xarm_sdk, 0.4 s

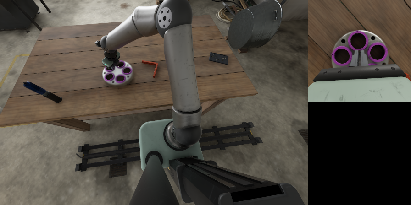R 547 361 73, 26 26 -93, 79 -61 5, 6. Base. Camera -9 142 632, 40 -5 -91, -13 -99 0
arm.set_servo_cartesian([546.8, 361.3, 73.3, 177.0, -21.6, 53.4])
arm.set_gripper_position(47)
base.move(0.0, 0.0, 0.0)

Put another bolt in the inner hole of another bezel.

arm.set_servo_cartesian([547.7, 362.0, 62.1, 177.0, -21.6, 53.4])
arm.set_gripper_position(0)
